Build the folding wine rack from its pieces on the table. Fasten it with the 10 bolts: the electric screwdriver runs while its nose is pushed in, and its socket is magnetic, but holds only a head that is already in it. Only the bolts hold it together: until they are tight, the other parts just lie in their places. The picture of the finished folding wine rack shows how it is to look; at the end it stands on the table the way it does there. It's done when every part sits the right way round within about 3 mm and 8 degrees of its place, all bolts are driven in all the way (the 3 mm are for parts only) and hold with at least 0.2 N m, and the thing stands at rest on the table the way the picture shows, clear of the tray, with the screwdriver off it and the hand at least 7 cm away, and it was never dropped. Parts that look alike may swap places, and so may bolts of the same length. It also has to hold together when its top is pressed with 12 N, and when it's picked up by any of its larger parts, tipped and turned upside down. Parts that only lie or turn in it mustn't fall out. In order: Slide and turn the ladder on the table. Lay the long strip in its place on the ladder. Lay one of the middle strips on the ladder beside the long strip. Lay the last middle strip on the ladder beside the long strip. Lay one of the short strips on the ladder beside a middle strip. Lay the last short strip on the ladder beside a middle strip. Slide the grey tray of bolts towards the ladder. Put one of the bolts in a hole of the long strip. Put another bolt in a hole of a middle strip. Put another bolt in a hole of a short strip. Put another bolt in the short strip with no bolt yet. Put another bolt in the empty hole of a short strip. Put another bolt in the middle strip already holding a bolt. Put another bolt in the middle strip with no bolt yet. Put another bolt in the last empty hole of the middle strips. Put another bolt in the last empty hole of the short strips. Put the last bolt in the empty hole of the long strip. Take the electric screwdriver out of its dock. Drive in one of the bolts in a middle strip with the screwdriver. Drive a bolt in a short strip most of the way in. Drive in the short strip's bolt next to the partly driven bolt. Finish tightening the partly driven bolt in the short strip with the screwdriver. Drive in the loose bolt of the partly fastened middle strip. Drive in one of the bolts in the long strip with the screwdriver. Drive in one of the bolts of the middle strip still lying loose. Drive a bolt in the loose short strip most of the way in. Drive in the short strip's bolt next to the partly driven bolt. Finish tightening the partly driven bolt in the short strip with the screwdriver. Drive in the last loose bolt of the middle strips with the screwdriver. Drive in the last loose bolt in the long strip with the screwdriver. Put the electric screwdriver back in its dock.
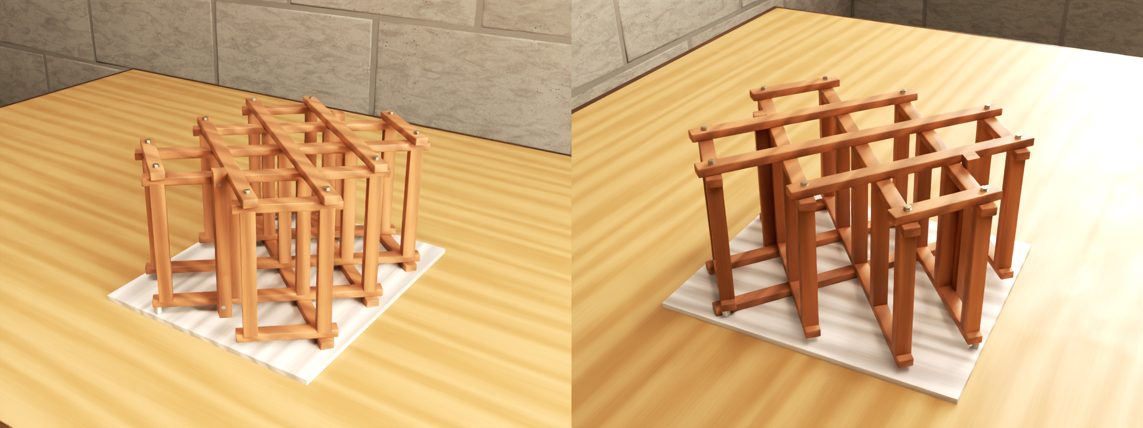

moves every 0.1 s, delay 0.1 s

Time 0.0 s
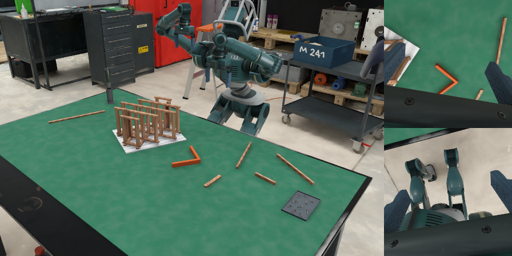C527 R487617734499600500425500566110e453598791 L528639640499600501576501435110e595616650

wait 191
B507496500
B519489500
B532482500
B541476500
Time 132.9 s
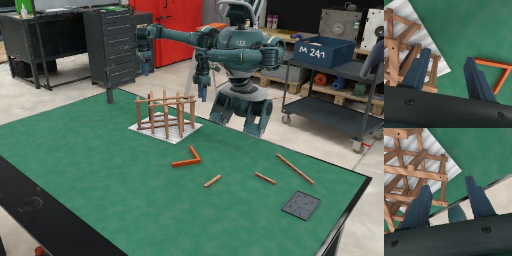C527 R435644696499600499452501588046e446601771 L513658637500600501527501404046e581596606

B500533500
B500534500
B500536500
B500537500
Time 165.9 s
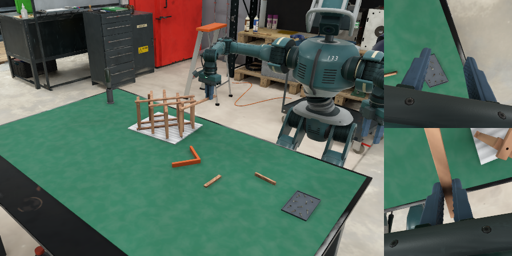C527 R515659650500600499432501574013e544610720 L654645511500600501527501404046e725600531

R460498532501512501500
R461498532501512501500
R461498532500512501500
R459498532500512501500
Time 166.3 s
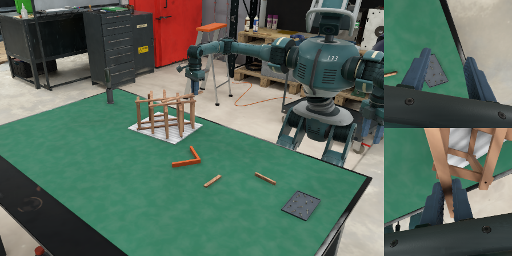C527 R497658664499600499447500585013e545611722 L654645511500600501527501404046e725600531

R459499532500512500500
R460499531500512500500
R461499531501511501500
R463499529501511501500e491494484
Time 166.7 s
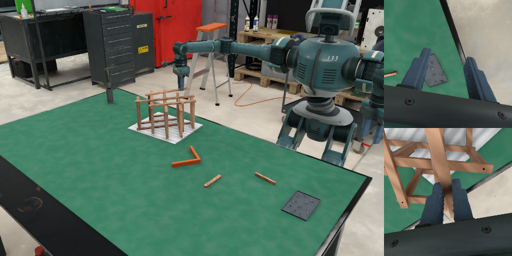C527 R481658677500600499462501592013e544610719 L654645511500600501527501404046e725600531

R470499523500509501500
R478499516500506501500
R488499509501503501500
R495499503
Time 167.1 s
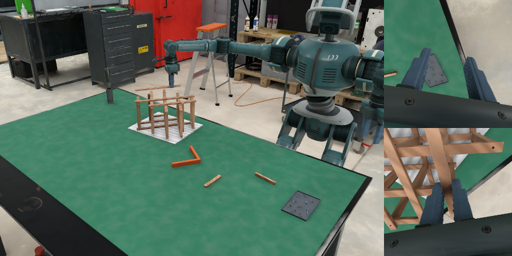C527 R469657686500600500473500596013e539608712 L654645511500600501527501404046e725600531

hold
R500500499
hold
hold
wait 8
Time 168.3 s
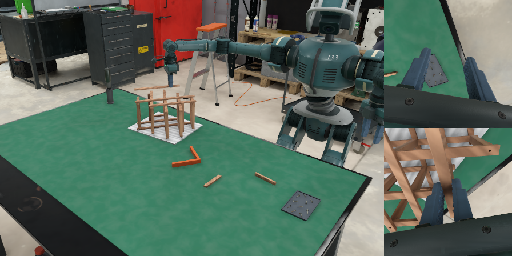C527 R468657686499600500473500596013e539608712 L654645511500600501527501404046e725600531

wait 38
R500501500
R500505500
R501509499
R501514499
R502517499
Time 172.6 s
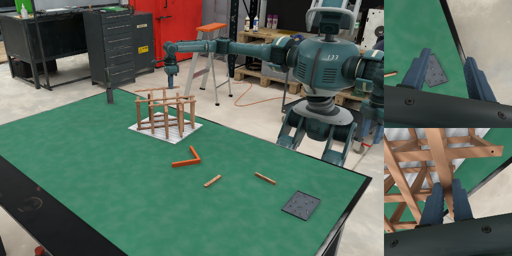C527 R469661686499600500473500596013e540609712 L654645511500600501527501404046e725600531

R502515499
R501511499
R501505499
R500502500
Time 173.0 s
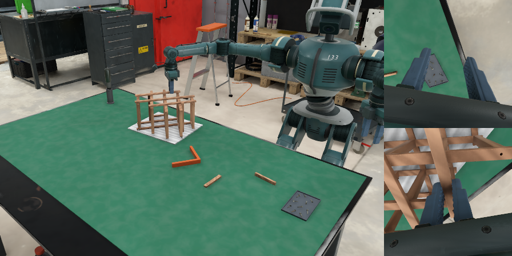C527 R469666686499600500473500596013e540610713 L654645511500600501527501404046e725600531

hold
R500500500
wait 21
R500501500
R500502500
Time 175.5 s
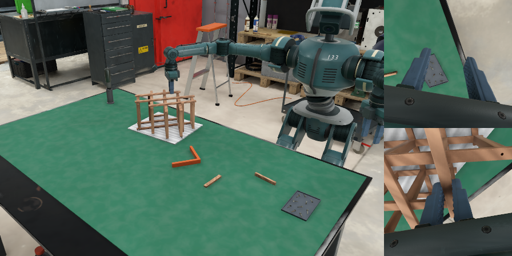C527 R469666686499600500473500596013e540610713 L654645511500600501527501404046e725600531

R500503500
R500503500
R500502500
R500502500
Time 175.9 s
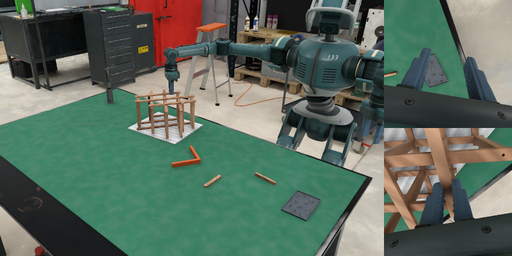C527 R469667686499600500473500596013e540610713 L654645511500600501527501404046e725600531

hold
R500501500
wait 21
R500501500500500500514
R500500500500500500504
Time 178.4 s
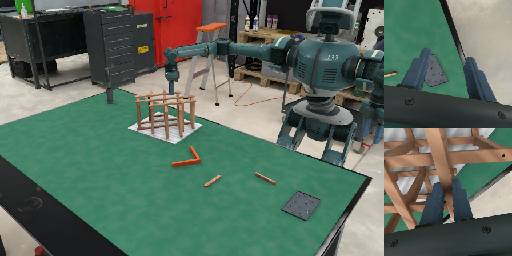C527 R469668686499600500473500596013e540611713 L654645511500600501527501404046e725600531

R500499500500500500516
R500495500
R500490500500500500521
R500484500
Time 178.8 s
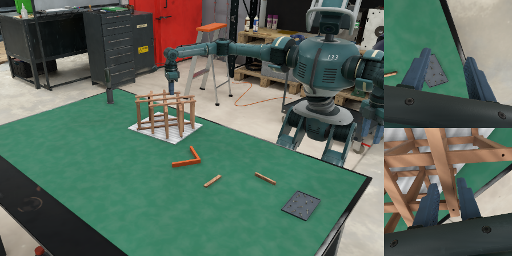C527 R469667686499600500473500596029e540610713 L654645511500600501527501404046e725600531

R500479500500500500508
R500481499
R499486500
R499492500
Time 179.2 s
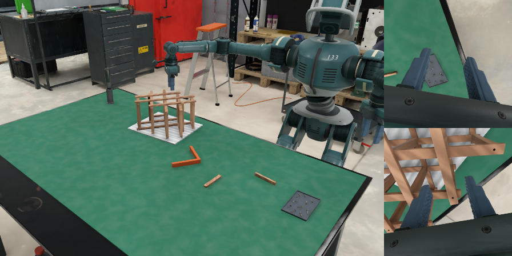C527 R469659686499600500473500596046e540609713 L654645511500600501527501404046e725600531

R500497500
hold
hold
hold
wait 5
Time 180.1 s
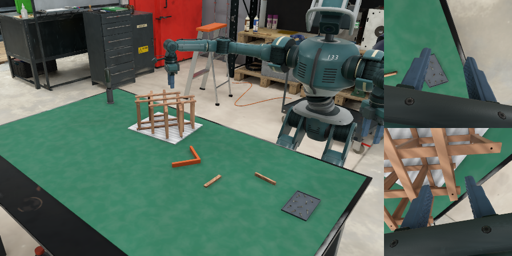C527 R469657686499600500473500596046e540609713 L654645511500600501527501404046e725600531

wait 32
R500500499500500500505
R502500494499498501500
R505499486499495502500
R508498474499492503500
R511497462499488504505
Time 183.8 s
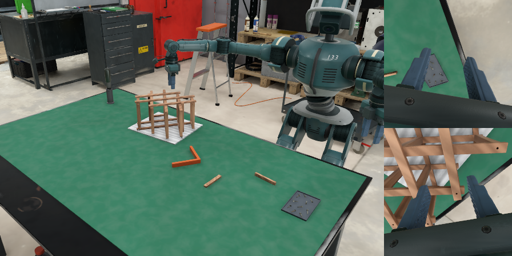C527 R471657681497600499468500595051e540609714 L654645511500600501527501404046e725600531

R514496454498485505500
R516496451497484505504
R516496450496485505500
R515496450496485505504e495496490
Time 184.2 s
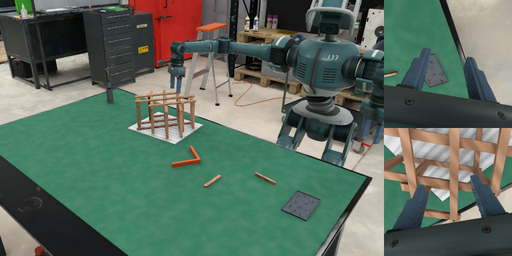C527 R478655661490599494448500585060e539609712 L654645511500600501527501404046e725600531

R515496450496484504500
R516497449496484504505
R516499450496484504500
R515499450495484504504
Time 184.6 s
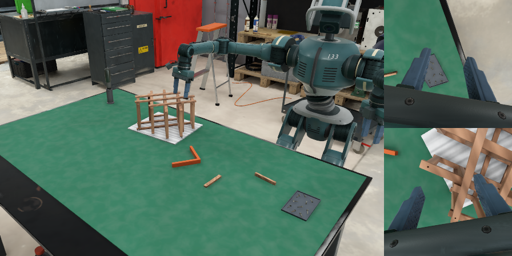C527 R484654641486598487431500572069e537608708 L654645511500600501527501404046e725599531

R515499450495484504500e493497480
R517499449495484504504
R516500450494485503500
R516502451494485502505
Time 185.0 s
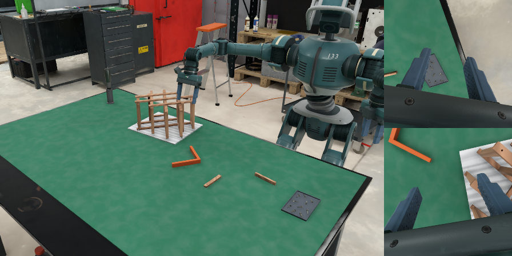C527 R493653616485596475414500551077e533608696 L654645511500600501527501404046e725599531

R515508454494484502500
R515515457494484503504e496504478
R515524460494484502500 Le500504500
R514531462494485502504e498512479
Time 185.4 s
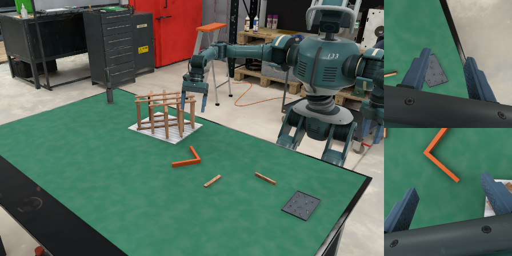C527 R499657598488593465405500531086e532609688 L654645511500600501527501404046e725598531

R512535464494485501500 Le500503500
R513535465493484501504e500515476
R513538465494484500500 Le500503500
R513535464494485500505e503520470
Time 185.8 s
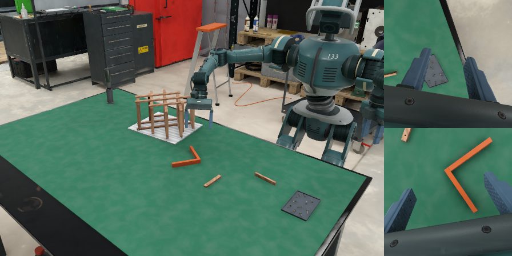C527 R506673580498589453400500504094e532619674 L653644511500600501527501404046e725599531

R514538464494485500500
R514535464493484500504
R513535467494485499500
R511532468494486499500
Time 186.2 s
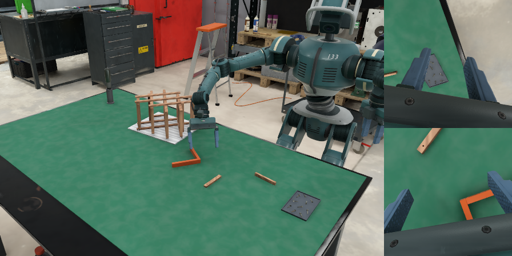C527 R512688566509585448401500483103e534627663 L654645511500600501527501404046e725600531

R510525475495489499500
R507517484497493500500
R503509492499496500500
R501503497500499500504
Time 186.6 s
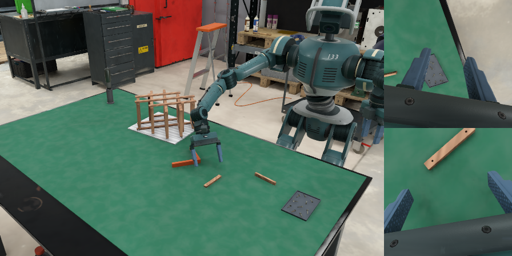C527 R516699556520581445406500466103e541636648 L654645511500600501527501404046e725600531

hold
hold
R500500500500500500497
R500500500
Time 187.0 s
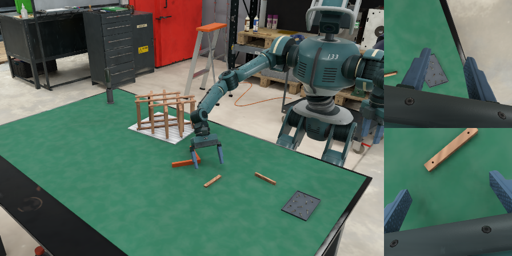C527 R516700555520581445406500465107e542636647 L654645511500600501527501404046e725600531

hold
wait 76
R500500500500500500497
R500500499500502500507
R500500497499505500490
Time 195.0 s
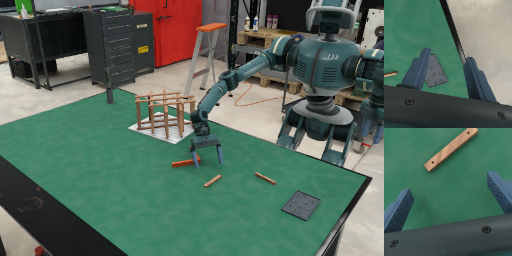C527 R516700555520581444406500467101e542636647 L654645511500600501527501404046e725600531

R501501494499510500492
R501502492500513500484
R501502491501515500500e496494503
R501501491500517500476
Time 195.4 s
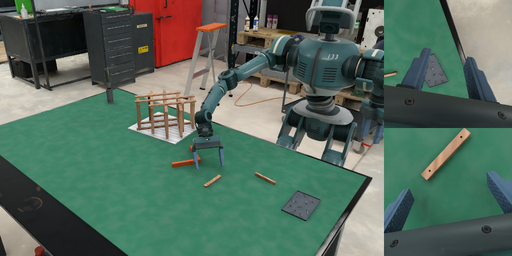C527 R517700551509581441401500484101e541635649 L654645511500600501527501404046e725600531

R501501491500517500500
R501501491500517500471
R501502490500517500500
R501501490500517500480
